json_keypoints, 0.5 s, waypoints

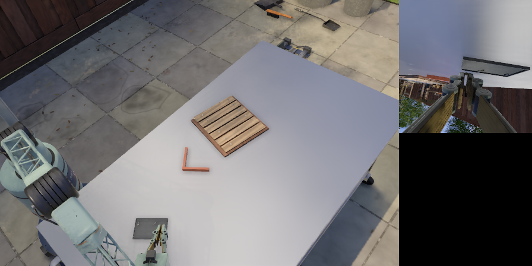R 523 -549 51, 31 84 -44, -94 34 -1, 5. Base. Camera 623 -1182 1404, 13 61 -78, 94 -33 -10
{"arm": {"points": [485.7, -649.9, 104.3, 535.0, -553.4, 51.2, 511.1, -544.7, 51.0]}, "base": [0.0, 0.0, 0.000]}

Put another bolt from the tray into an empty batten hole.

{"arm": {"points": [659.2, -526.8, 156.5, 693.3, -448.5, 71.7, 673.8, -444.3, 70.0]}, "base": [0.1, 0.0, 0.000]}
